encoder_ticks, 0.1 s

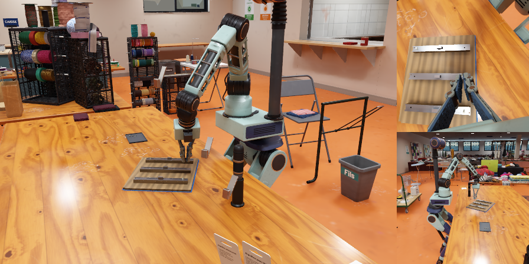R joints -57 38 -26 106 1 57 138, 384 182 82, -11 -38 -92, -96 27 0, 6. Torso joints 304. Base. Camera 881 1400 620, -39 -86 -31, -91 42 -2
1395,2485,1748,3257,2065,2692,3622,6,304,0,0,2048

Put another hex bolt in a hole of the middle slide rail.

1389,2505,1754,3251,2067,2683,3628,6,304,0,0,2048
